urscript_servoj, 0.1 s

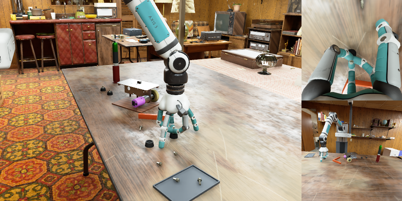R joints 14 63 83 0 33 -124, 632 -143 17, 0 0 -100, -34 94 0, 0, tips 0 -6 132, 90 -29 145, 5 6 131, -6 8 132, -89 -29 145. Torso joints 755. Base. Camera 230 -858 437, 38 86 -35, 92 -40 0
servoj([0.2452, 1.1053, 1.4545, -0.0006, 0.5791, -2.1594])
rq_move(255)
set_thumb([0.000, -0.006, 0.132])
set_index([0.090, -0.029, 0.145])
set_middle([0.005, 0.006, 0.131])
set_ring([-0.006, 0.008, 0.132])
set_little([-0.089, -0.029, 0.145])
set_torso([0.755])
set_base([0.000, 0.000, 0.0000])

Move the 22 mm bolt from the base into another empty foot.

servoj([0.2463, 1.1078, 1.4533, -0.0005, 0.5781, -2.1605])
set_thumb([-0.001, 0.006, 0.121])
set_index([0.089, -0.029, 0.145])
set_middle([-0.003, -0.002, 0.123])
set_ring([0.005, -0.005, 0.116])
set_little([-0.090, -0.029, 0.145])
set_base([0.000, 0.000, 0.0003])
